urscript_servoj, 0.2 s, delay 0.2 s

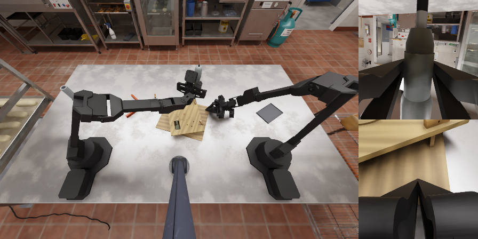R joints 30 13 134 97 34 -133, 343 -179 779, 17 73 -67, 97 -23 -1, 0. L joints 70 37 73 -95 44 -71, 411 -97 955, 89 -42 -18, 43 90 -3, 29. Head 0 60. Camera -93 0 1412, 50 0 -87, 0 -100 0
servoj([0.5202, 0.2264, 2.3430, 1.6848, 0.5850, -2.3280]) # right
rq_move(255) # right
servoj([1.2303, 0.6440, 1.2694, -1.6625, 0.7720, -1.2312]) # left
rq_move(142) # left
set_head([0.0006, 1.0462])

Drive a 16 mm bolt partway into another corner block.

rq_move(181) # left
